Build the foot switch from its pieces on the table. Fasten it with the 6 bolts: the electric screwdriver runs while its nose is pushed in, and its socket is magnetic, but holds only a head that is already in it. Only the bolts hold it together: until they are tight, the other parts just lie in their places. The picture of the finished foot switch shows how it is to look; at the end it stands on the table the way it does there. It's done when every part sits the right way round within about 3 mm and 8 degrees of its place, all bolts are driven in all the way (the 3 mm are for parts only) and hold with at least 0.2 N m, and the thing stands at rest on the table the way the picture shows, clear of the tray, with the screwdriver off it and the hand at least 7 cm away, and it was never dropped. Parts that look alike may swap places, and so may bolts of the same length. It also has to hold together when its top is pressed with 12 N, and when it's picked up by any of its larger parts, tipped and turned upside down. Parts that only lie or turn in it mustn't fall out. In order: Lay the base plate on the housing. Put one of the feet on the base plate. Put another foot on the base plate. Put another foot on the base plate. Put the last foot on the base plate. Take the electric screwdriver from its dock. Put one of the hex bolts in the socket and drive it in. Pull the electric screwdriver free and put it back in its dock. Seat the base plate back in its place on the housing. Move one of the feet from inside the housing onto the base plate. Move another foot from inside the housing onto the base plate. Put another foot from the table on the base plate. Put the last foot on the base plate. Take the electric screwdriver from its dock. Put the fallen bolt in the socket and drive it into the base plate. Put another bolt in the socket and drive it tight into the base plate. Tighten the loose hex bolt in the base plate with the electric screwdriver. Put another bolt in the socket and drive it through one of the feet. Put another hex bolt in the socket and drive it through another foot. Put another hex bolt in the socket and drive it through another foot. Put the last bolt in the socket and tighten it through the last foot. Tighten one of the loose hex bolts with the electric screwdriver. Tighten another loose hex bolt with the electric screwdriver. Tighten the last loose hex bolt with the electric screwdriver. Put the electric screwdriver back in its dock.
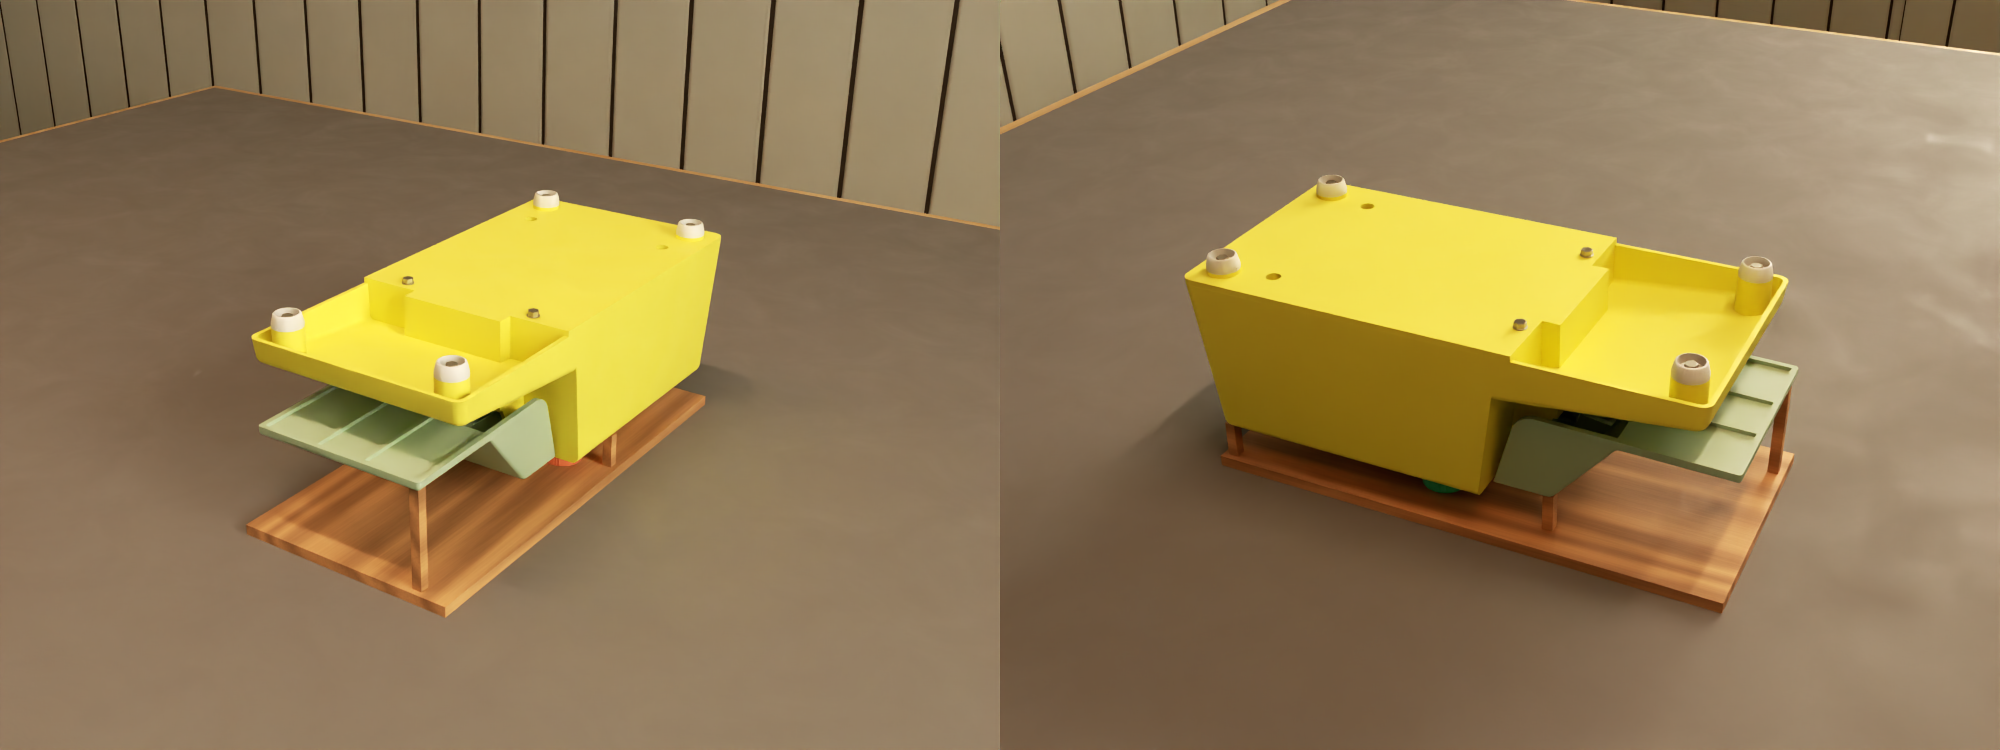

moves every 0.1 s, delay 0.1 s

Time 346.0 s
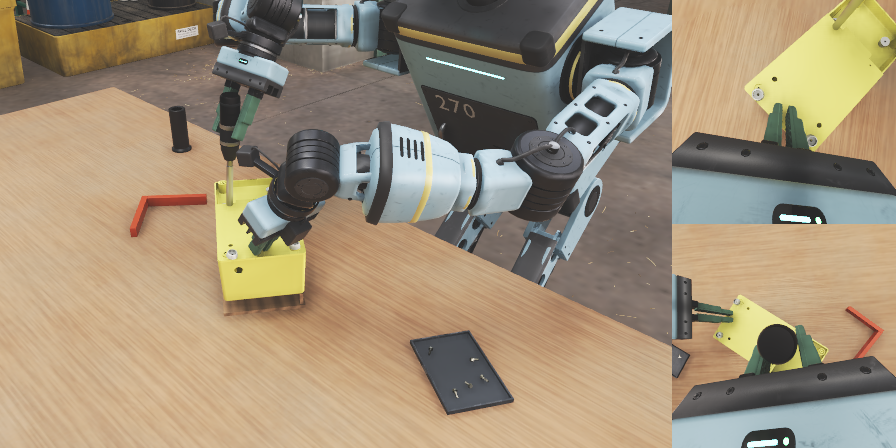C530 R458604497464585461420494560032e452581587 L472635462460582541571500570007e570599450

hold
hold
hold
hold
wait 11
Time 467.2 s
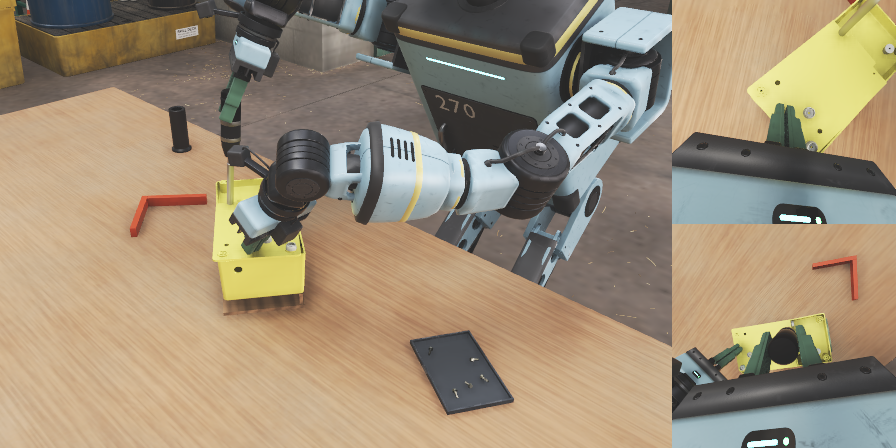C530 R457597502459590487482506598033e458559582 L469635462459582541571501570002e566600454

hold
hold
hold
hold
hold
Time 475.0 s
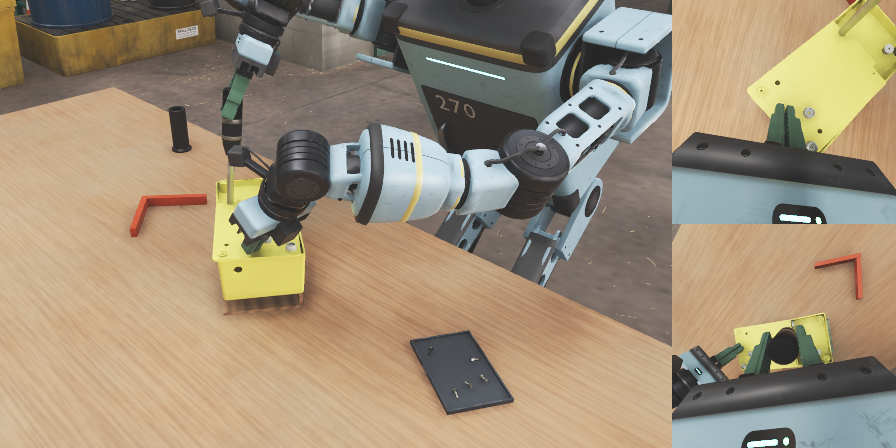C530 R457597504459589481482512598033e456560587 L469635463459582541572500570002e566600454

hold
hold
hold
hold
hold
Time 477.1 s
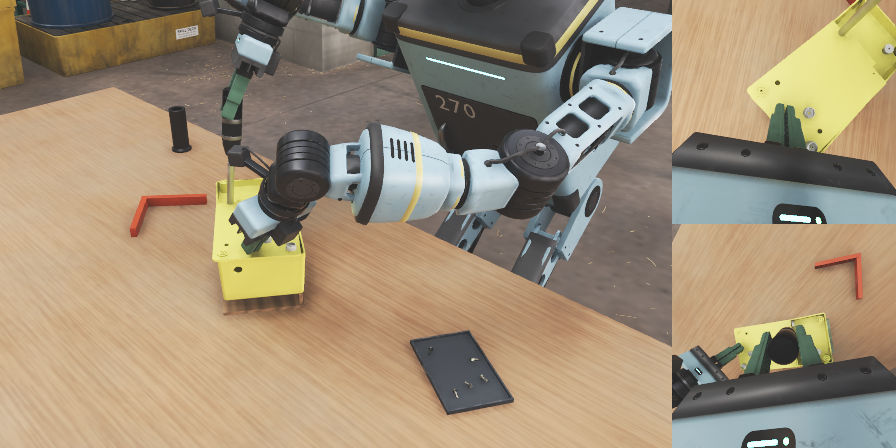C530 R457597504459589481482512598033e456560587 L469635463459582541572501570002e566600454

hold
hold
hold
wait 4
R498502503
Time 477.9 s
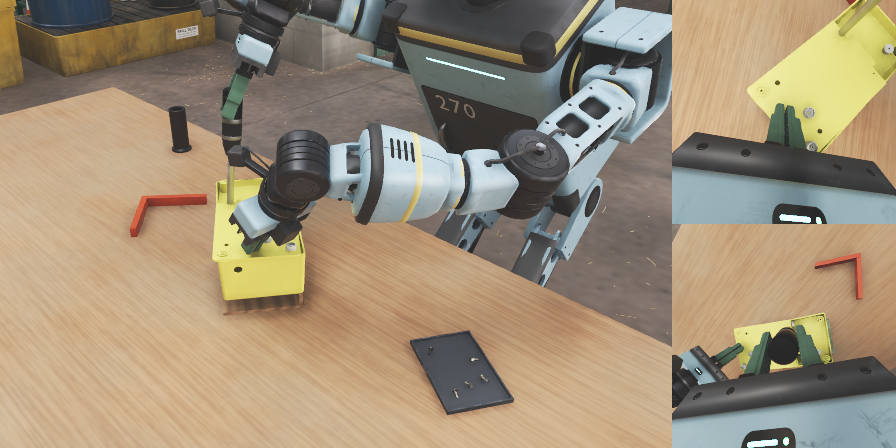C530 R457597504459589481482512598033e456560587 L469635463459582541572501570002e566600454

R498503504498500499500
hold
R498502504498500499500
R499502504
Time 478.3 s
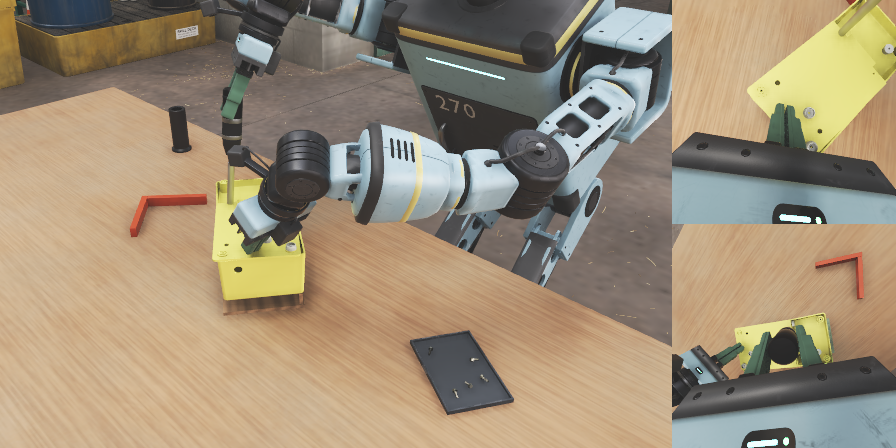C530 R457597505459589480482514597033e455560588 L469635463459582541572501570002e566600454

R498502504498500499500
hold
hold
hold
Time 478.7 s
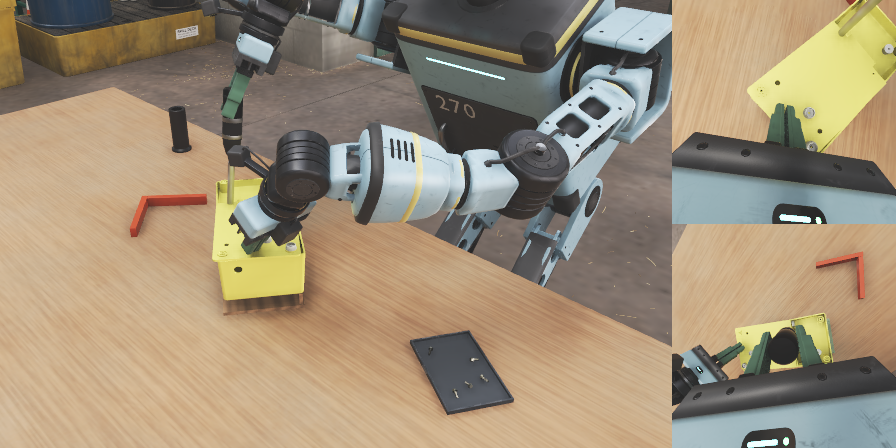C530 R457598505459589478482515597033e455561589 L469635463459582541572500570002e566600454

hold
hold
hold
hold
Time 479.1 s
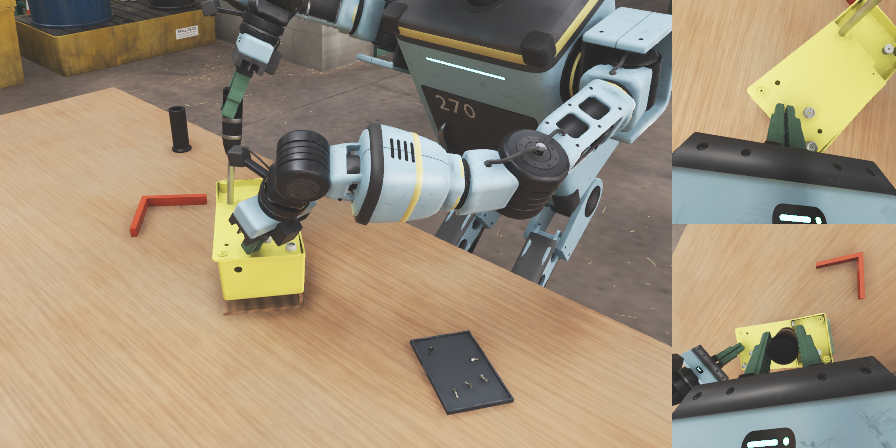C530 R457597505459589478482515597033e455561590 L469635463459582541572500570002e566600454

hold
hold
hold
hold
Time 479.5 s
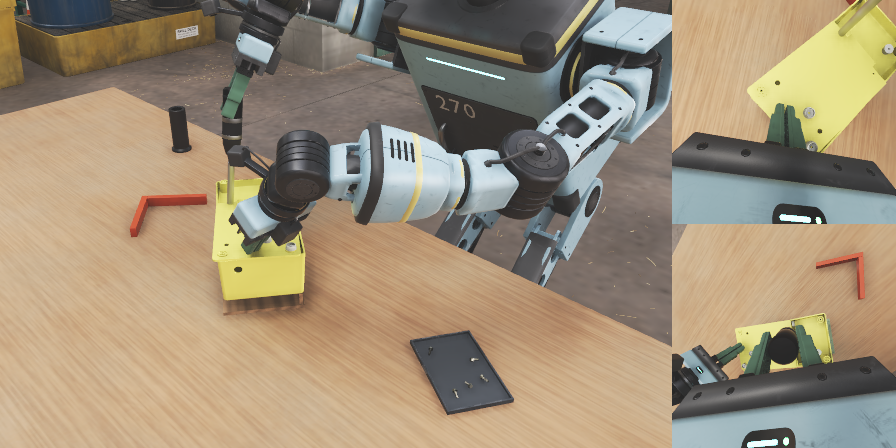C530 R457597505459589478482515597033e455561589 L469635463459582541572500570002e566600454

hold
hold
hold
hold
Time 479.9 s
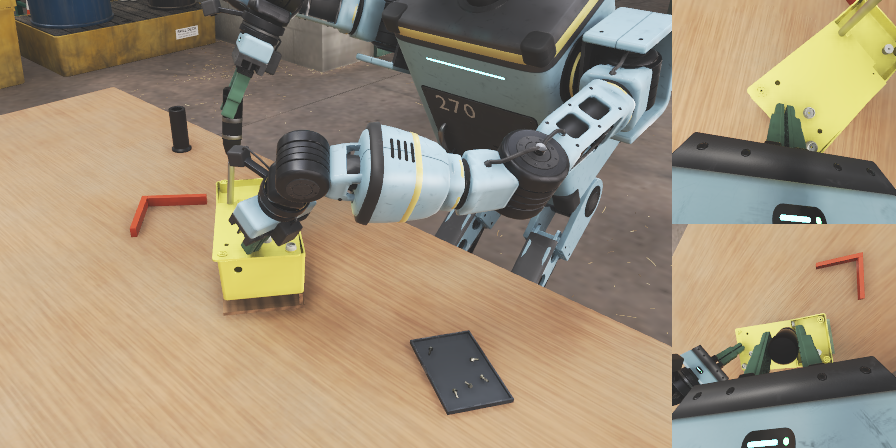C530 R457597505459588478482515597033e455561589 L469635463459582541572500570002e566600454

hold
hold
hold
R499503502
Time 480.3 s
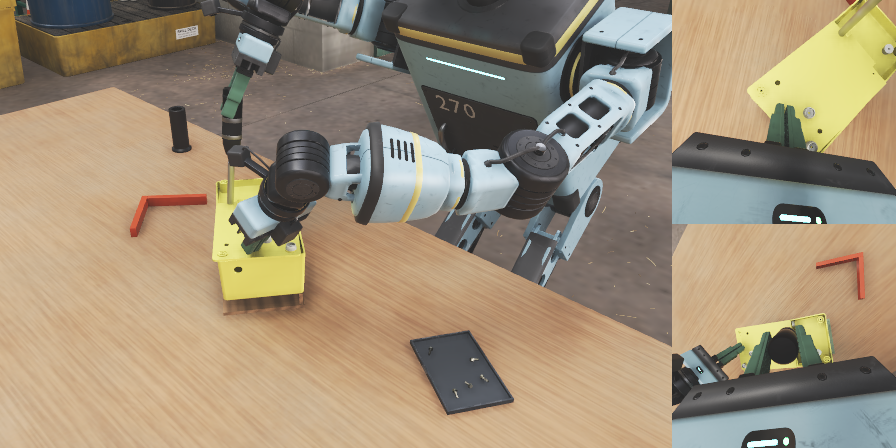C530 R457597505459588478482515597033e455561590 L469635463459582541572500570002e566600454

hold
hold
hold
hold
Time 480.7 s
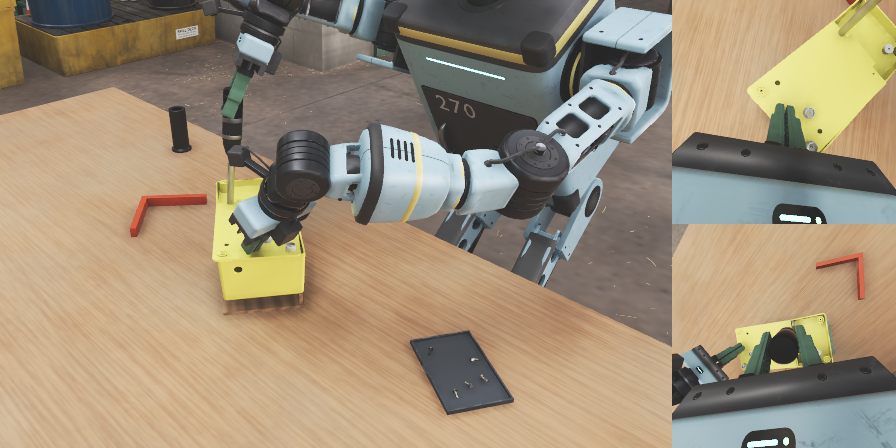C530 R457597505458588478482515597033e455561589 L469635463459582541572501570002e566600454

hold
hold
hold
hold
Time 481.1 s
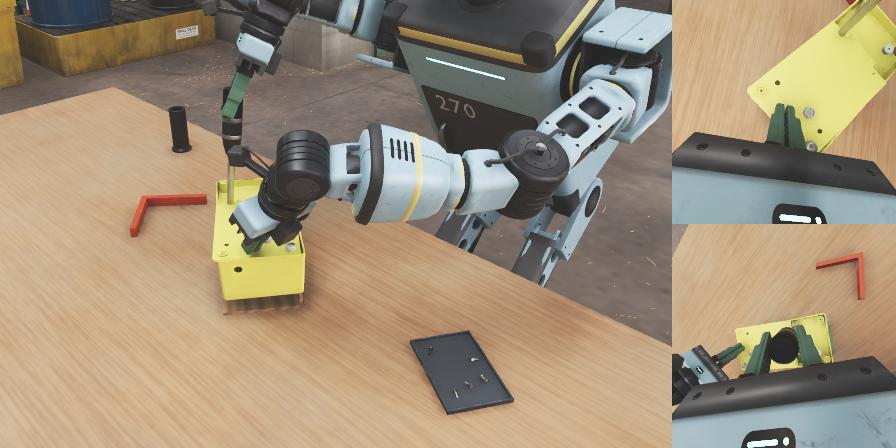C530 R457597505458588478482515597033e455561589 L469635463459582541572501570002e566600454

hold
hold
hold
hold
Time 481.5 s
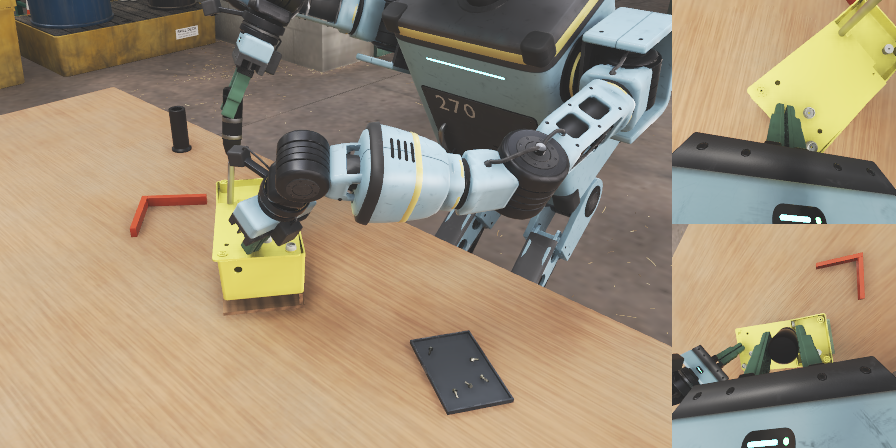C530 R457597505458588478482515597033e455561589 L469635463459582541572501570002e566600454

hold
hold
hold
R498503503
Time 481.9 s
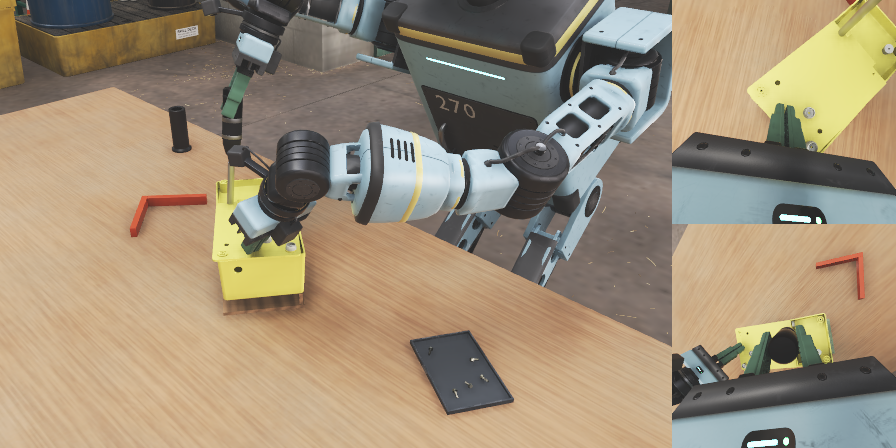C530 R457597505459588478482515597033e455561589 L469635463459582541572501570002e566600454

R498503504498500499500
R498503504 L501521498
R498504504498500498500
R499504505498500498500
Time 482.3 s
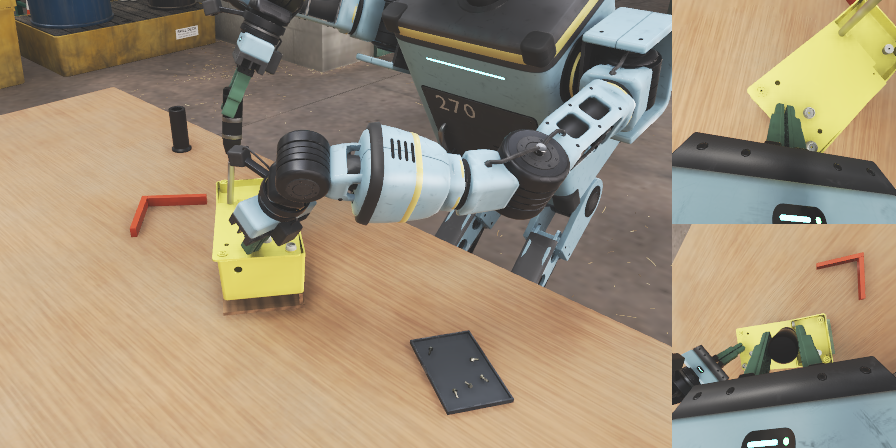C530 R457597506458588477482517597033e455561590 L469635463459582541572501570002e566600454

R499504505498500498500
R499504503499500498500
hold
hold
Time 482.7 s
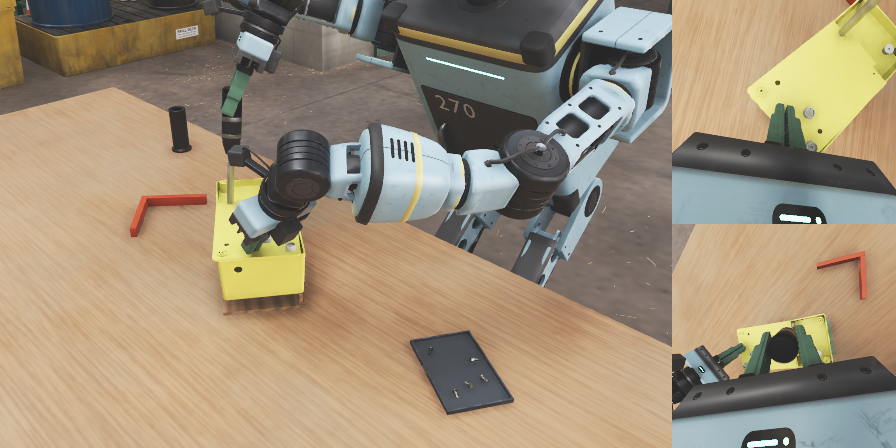C530 R457597507458587475482519597032e454562593 L469635463459582541572501570002e566600454

hold
hold
L501521497
hold
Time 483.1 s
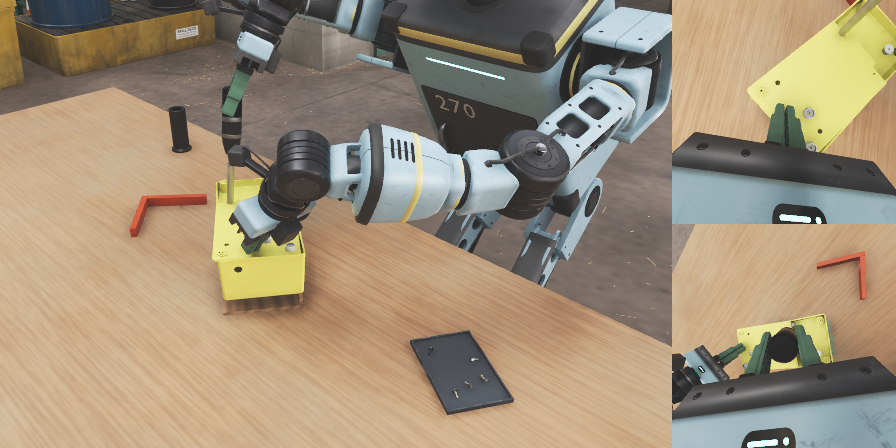C530 R457597507458587475482519597033e454561593 L469635463459582541572501570002e566600454

hold
hold
hold
hold
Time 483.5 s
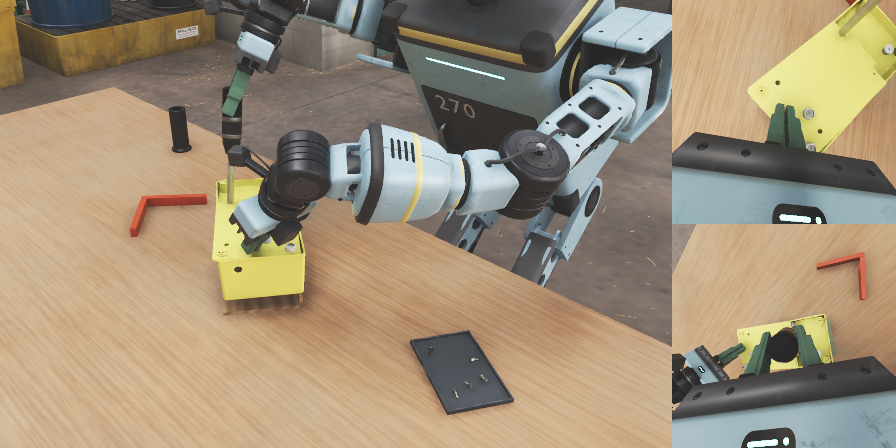C530 R457597507458587475482519597033e454561592 L469635463459582541572501570002e566600454

hold
hold
hold
hold
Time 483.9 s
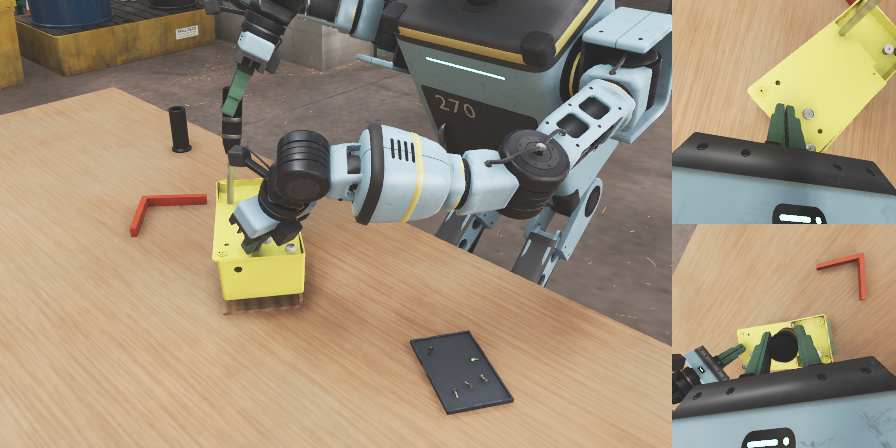C530 R457597507457587475482519597032e454561592 L469635463459581541572501570002e566600454

hold
hold
hold
hold
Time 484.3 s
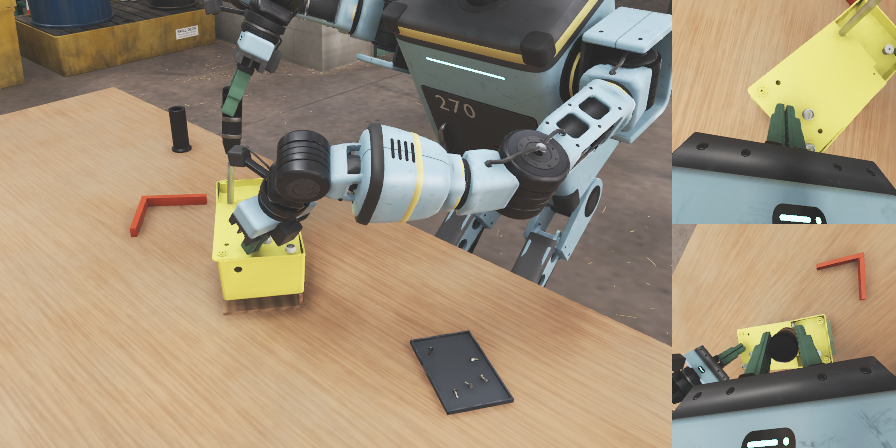C530 R457597507457587475482519597032e454561592 L469635463459581541571501570002e566600454

hold
hold
hold
hold
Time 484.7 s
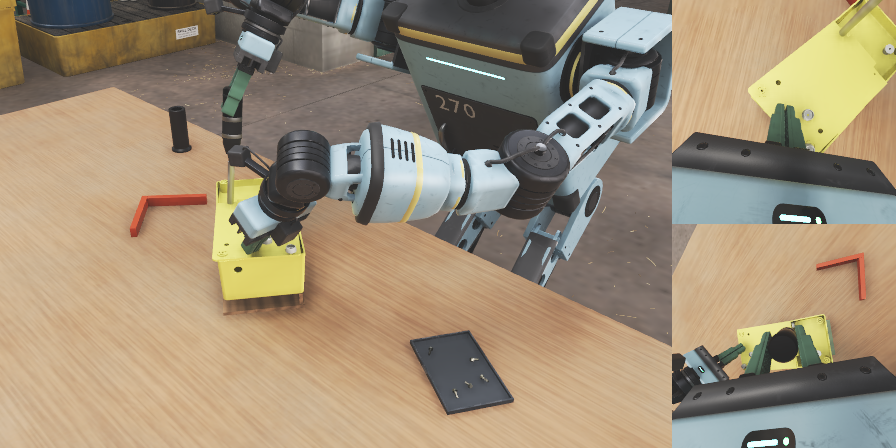C530 R457597507457587476482518597032e454561592 L469635462459582541571501570002e566600454

hold
hold
hold
hold
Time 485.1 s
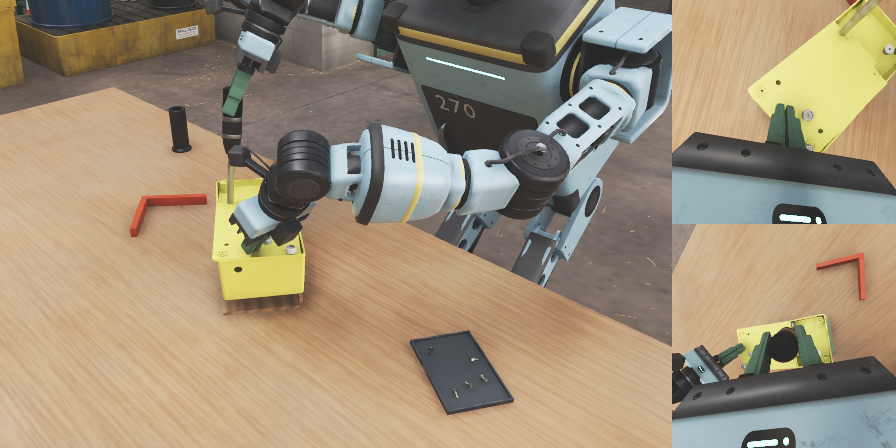C530 R457597507457587476482518597033e454561592 L469635462459581541571501570002e566600454

hold
hold
hold
L501521498
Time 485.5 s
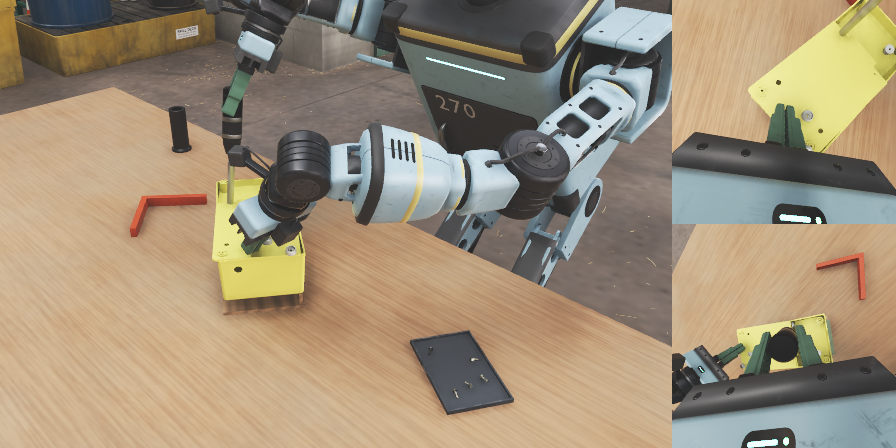C530 R457597507457587476482518597033e454561592 L469635462459581541571501570002e566600454

hold
hold
hold
hold
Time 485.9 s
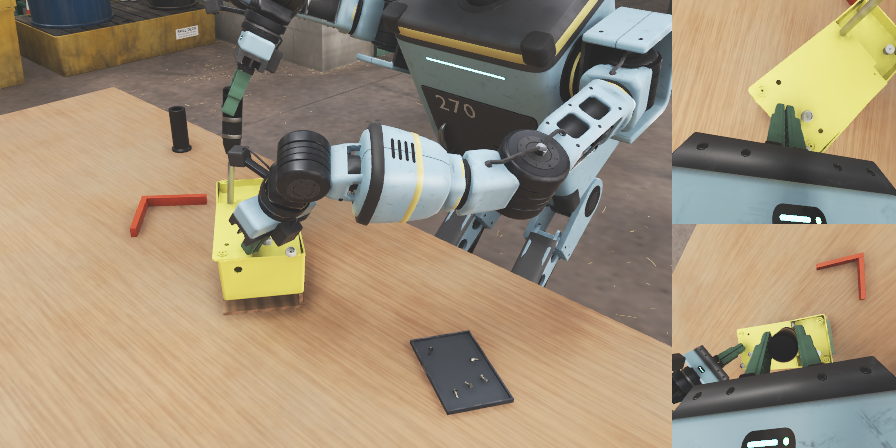C530 R457597507457587476482518597033e454561592 L469635462459581541571501570002e566600454

hold
hold
hold
hold
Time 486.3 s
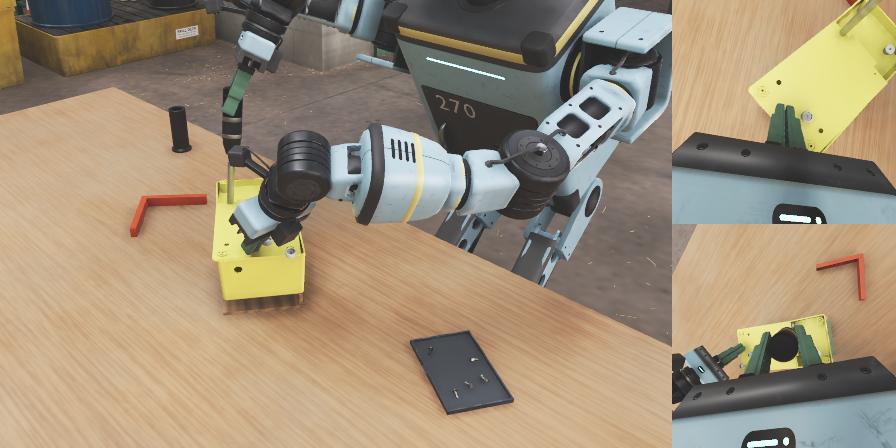C530 R457597507457587476482518597032e454561592 L469635462459581541571501570002e566600454

hold
hold
hold
hold
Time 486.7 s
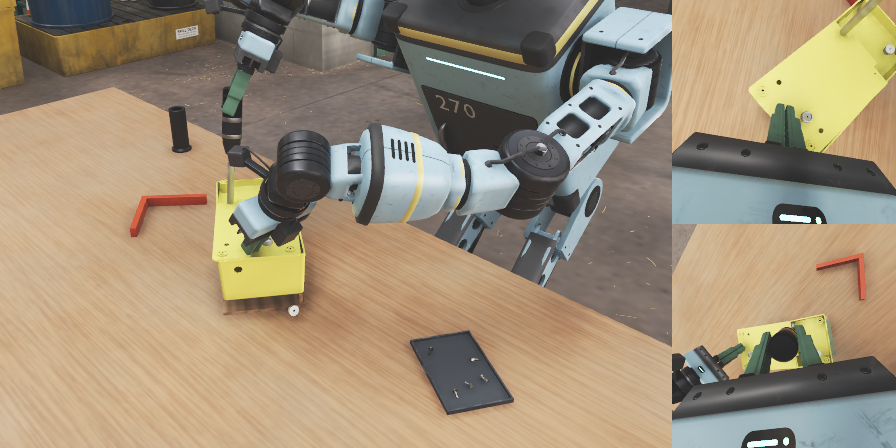C530 R457597507457587476482518597032e454561592 L469635462459581541571501570002e566600454

hold
hold
hold
hold
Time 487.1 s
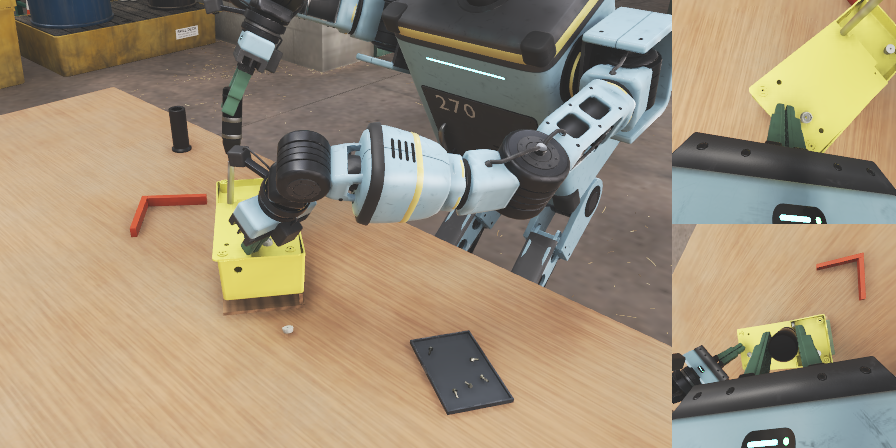C530 R457597507457587476482518597033e454561592 L469635462459582541571501570002e566600454

hold
hold
hold
hold
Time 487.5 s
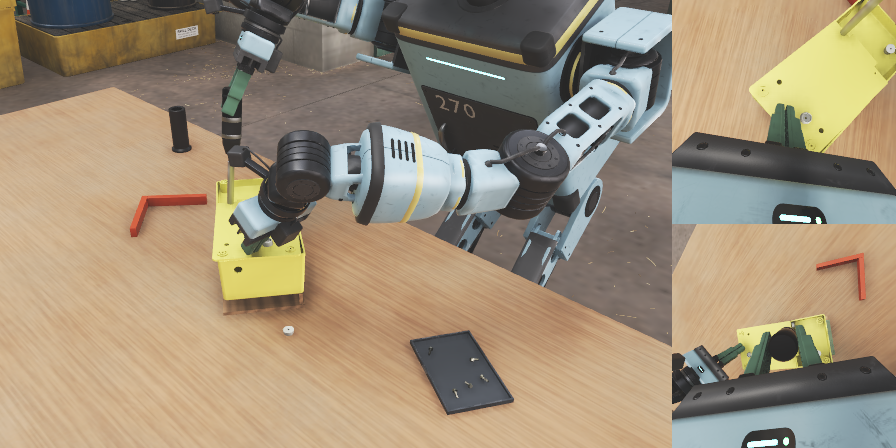C530 R457597507458587476482518597033e454561592 L469635462459582541571501570002e566600454

hold
hold
hold
hold
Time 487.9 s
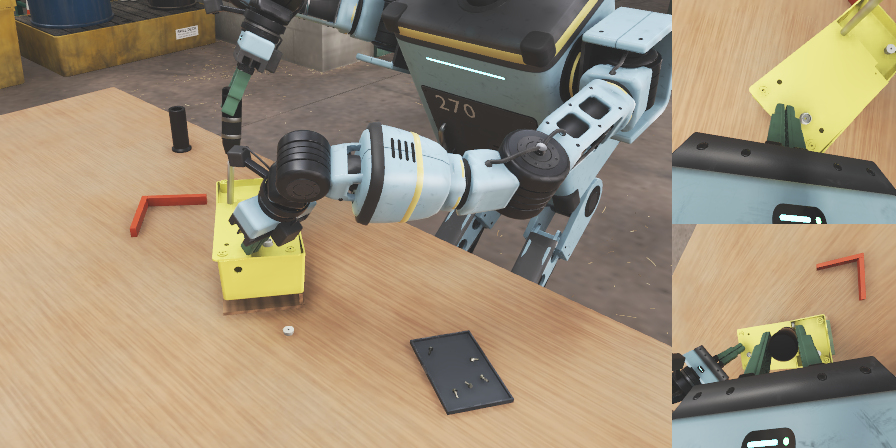C530 R457597507457587476482518597033e454561592 L469635462459582540571501570001e566600454

hold
hold
hold
hold
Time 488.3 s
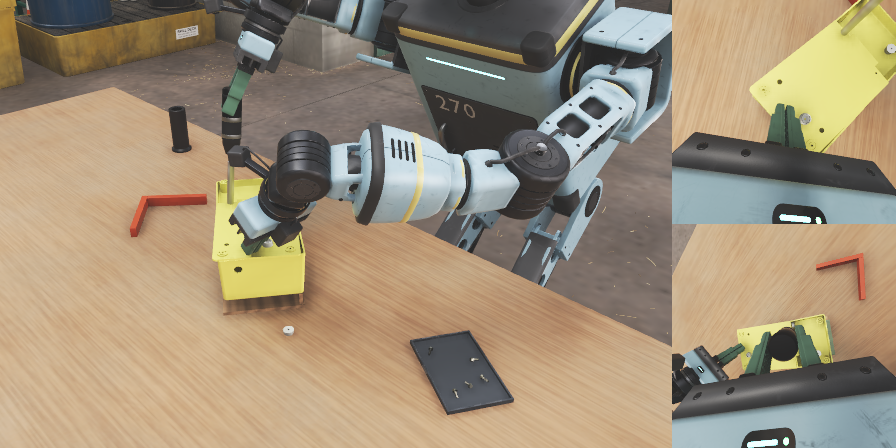C530 R457597507457587476482518597033e454561592 L469635462459582540571501570001e566600454

hold
R499506501
hold
hold
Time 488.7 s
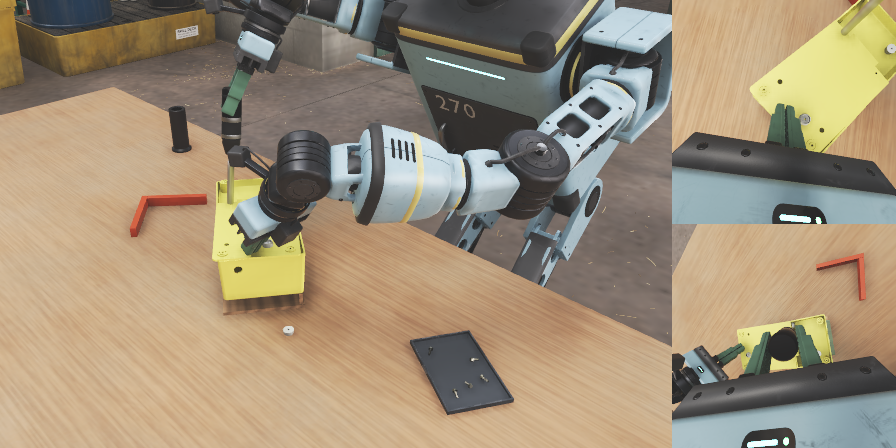C530 R457597507457587476482518597032e454561592 L469635462459582540571501570001e566600454

R500505502499500497500
R500506503498500497500
R499506503498499497500
R499505503498499497500
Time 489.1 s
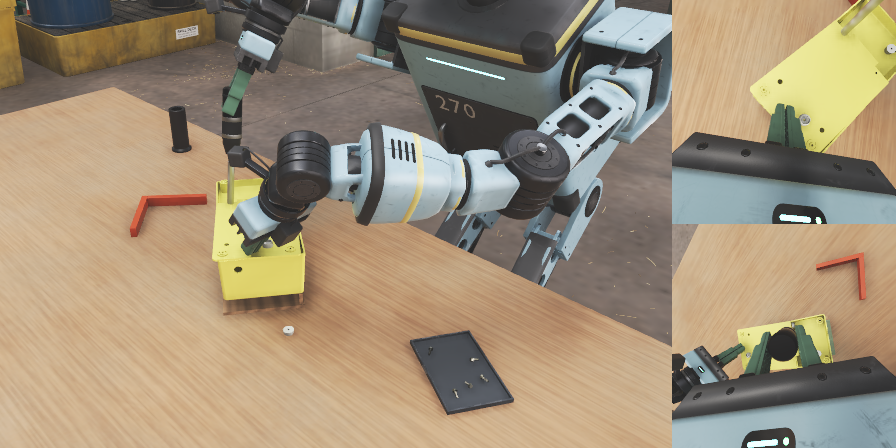C530 R457597508457587475482519596033e454561593 L469635462459582541571501570001e566600454

R499505504
R499506504497500497500
hold
hold
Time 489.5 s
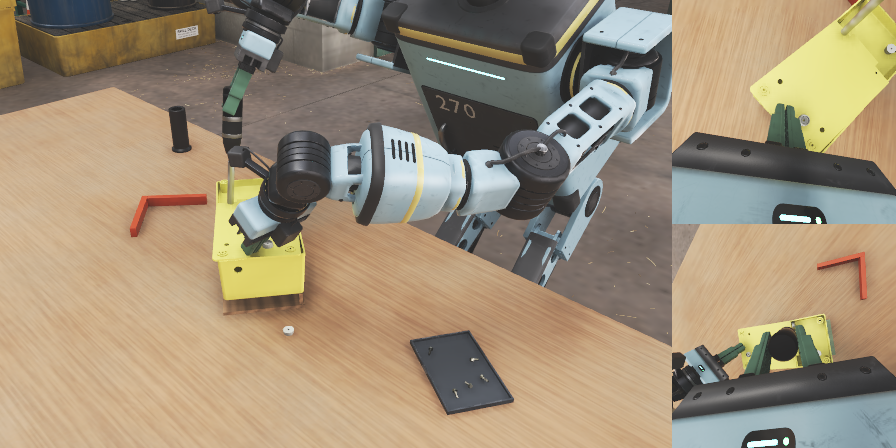C530 R457597508457587474482520596033e454562594 L469635462459582541571501570002e566600454

hold
hold
hold
hold
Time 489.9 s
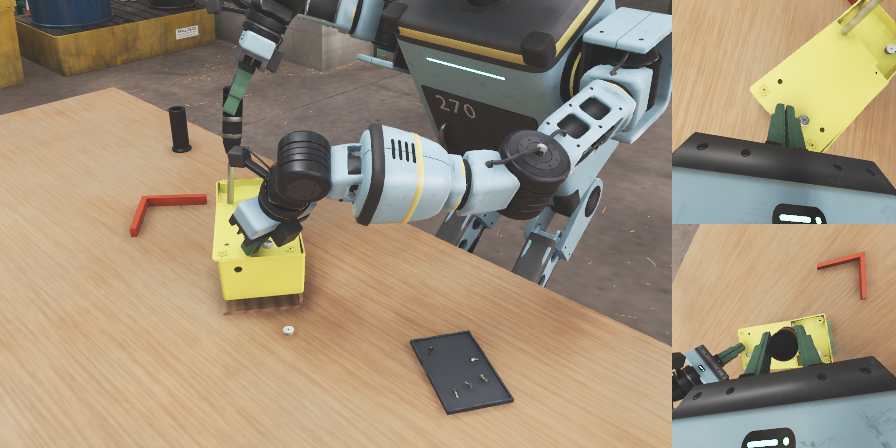C530 R457597508458587474482520596032e454562594 L469635462459582541571501570002e566600454

hold
hold
hold
hold
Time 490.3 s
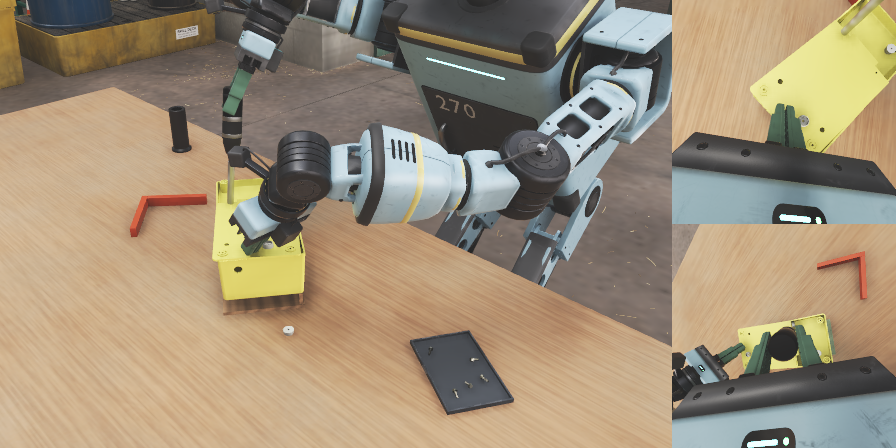C530 R457597508458587474482520596032e454562594 L469635462459582541571501570002e566600454

hold
hold
hold
hold
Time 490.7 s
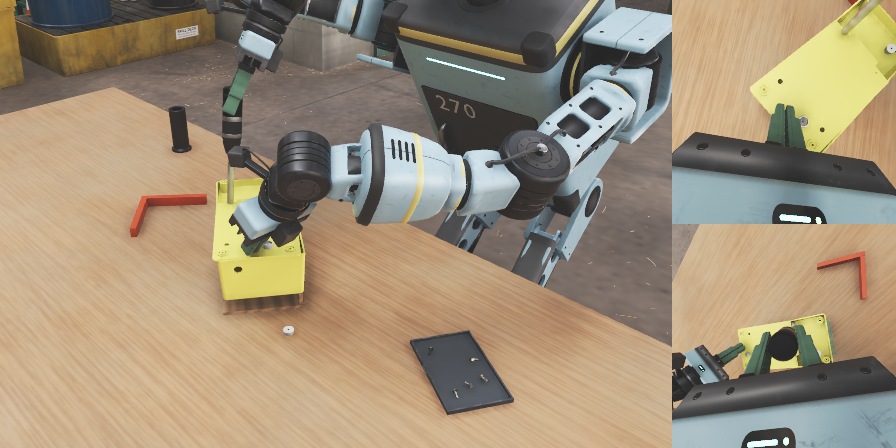C530 R457597508458587474482520596032e454562594 L469635462459582541571501570002e566600454

hold
hold
hold
hold
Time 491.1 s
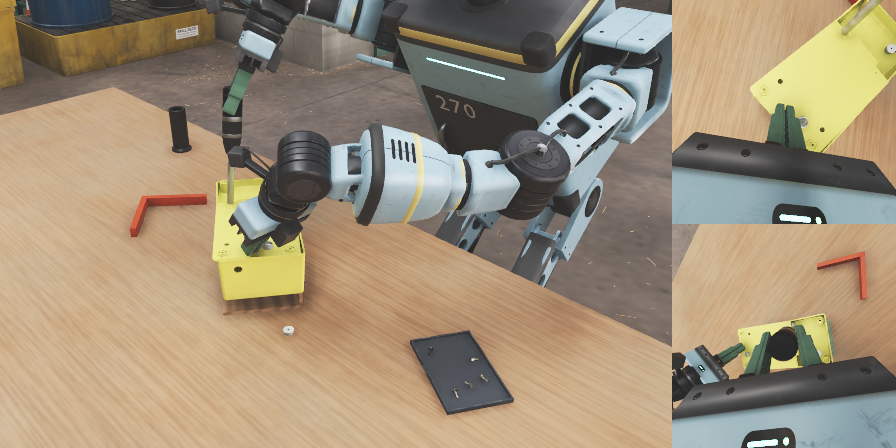C530 R457597508458587474482520596032e454562594 L469635462459582541571501570002e566600454

hold
hold
hold
hold
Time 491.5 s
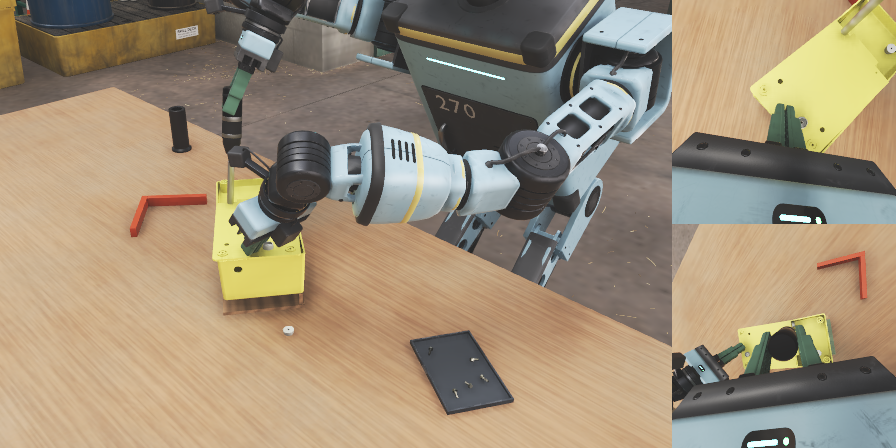C530 R457597508458587474482520596032e454562594 L469635462459582541571501570002e566600454

hold
hold
hold
hold
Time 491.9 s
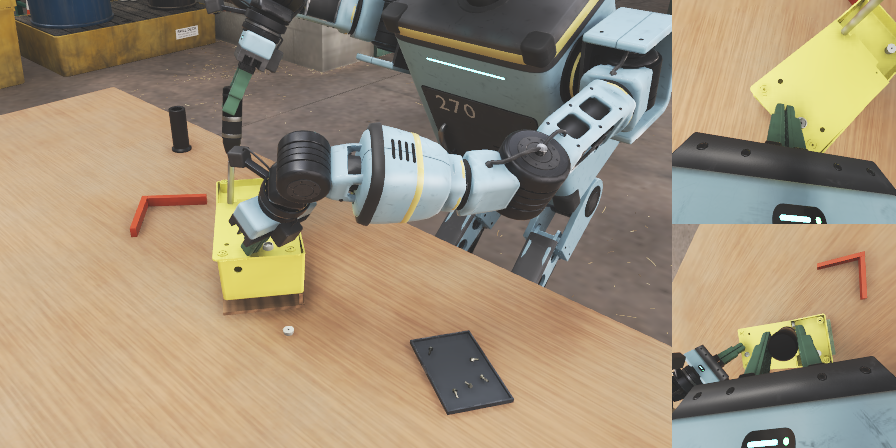C530 R457597508457587474482520596032e454562594 L469635462459582540571501570002e566600454

hold
hold
hold
hold
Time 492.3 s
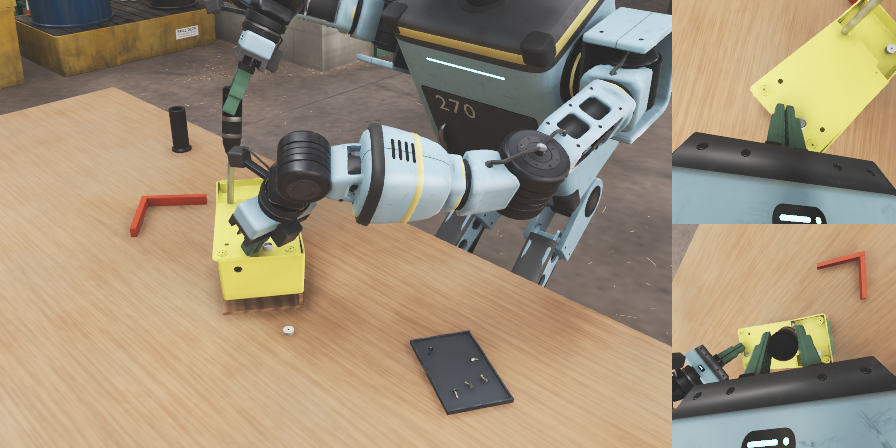C530 R457597508458587474482520596032e454562594 L469635462459582541571501570002e566600454

hold
hold
R499505503
hold
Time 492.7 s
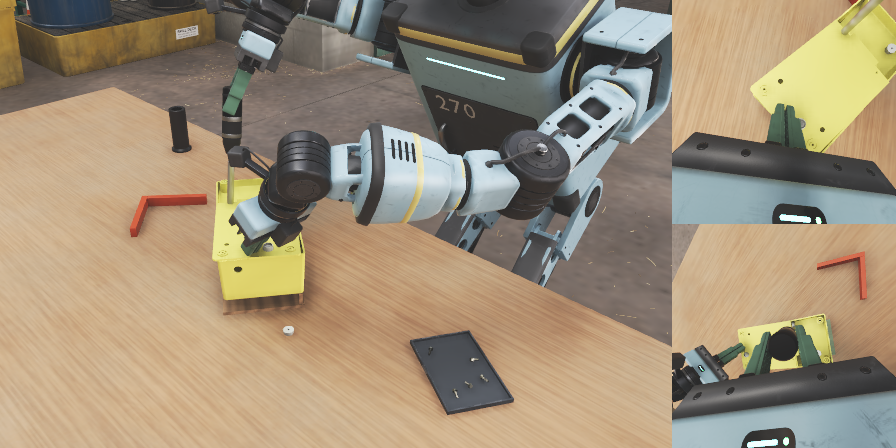C530 R457597508457587474482520596032e454562594 L469635462459582540571501570002e566600454

hold
R499505504
R499505505497500497500
R499505506496499497500 L501521500
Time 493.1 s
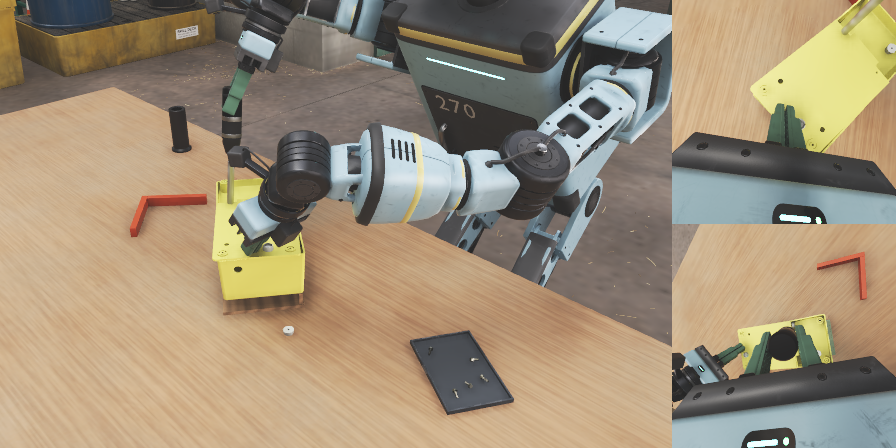C530 R457597508457587474482520596032e454562594 L469635462459582540571501570002e566600454

R499505506496499497500
R499505507496500497500
R499505507496500497500
R499505507
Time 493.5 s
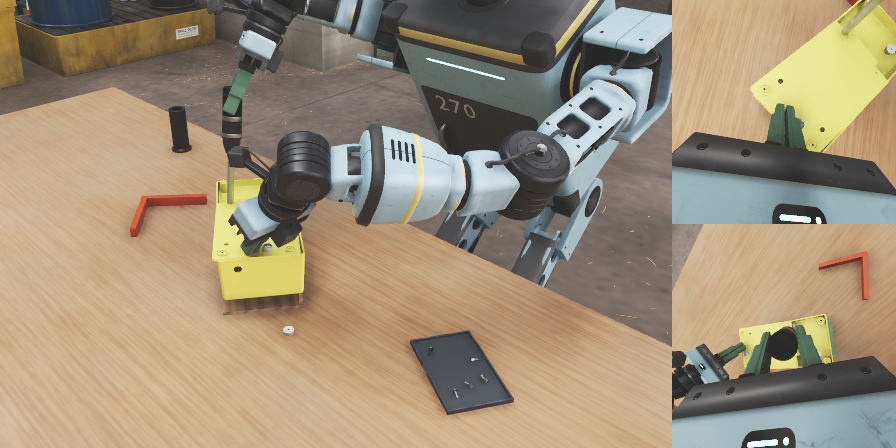C530 R457597508457586472481522596033e454562595 L469635462459581541571501570002e566600454

hold
hold
hold
hold
